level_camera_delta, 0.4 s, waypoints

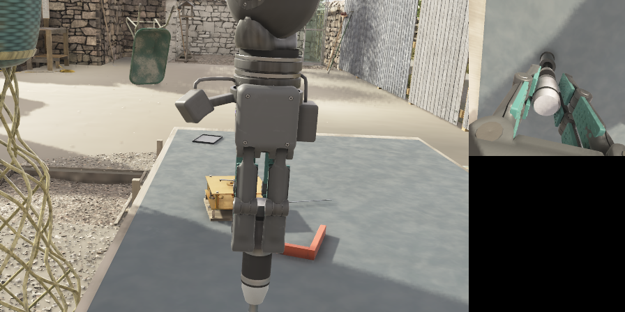R 33 205 493, 0 100 0, 0 0 100, 30. Camera 428, 1 26 97, 100 -5 0

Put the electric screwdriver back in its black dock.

R499501501500500500480
